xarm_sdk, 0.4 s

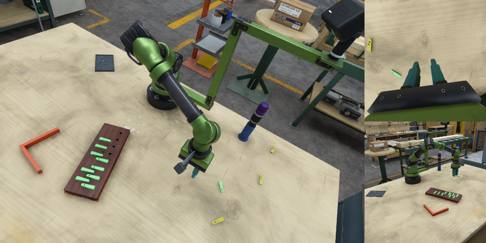R 299 316 834, 0 0 -100, 5 -100 0, 29. Camera 654 378 1460, -62 -24 -74, -53 83 18
arm.set_servo_cartesian([298.9, 315.8, 833.5, 179.8, 0.1, 2.6])
arm.set_gripper_position(267)

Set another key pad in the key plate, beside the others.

arm.set_servo_cartesian([260.2, 395.9, 821.7, 180.2, 0.1, 24.4])
